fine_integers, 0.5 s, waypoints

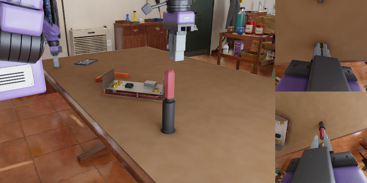R 470 -329 1001, 0 0 -100, -21 -98 0, 19. L 357 708 774, 0 0 -100, -24 -97 0, 10. Base. Camera 10 -875 1155, 48 80 -35, 85 -52 -2
47001,-32890,100107,-31247,3253,-12,1875,35706,70847,77443,31149,-3784,-16,983,0,0,0

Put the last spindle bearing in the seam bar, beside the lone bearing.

47008,-32881,100105,-31247,3254,-12,1875,35721,70957,80253,31141,-3786,-14,0,0,-1,0
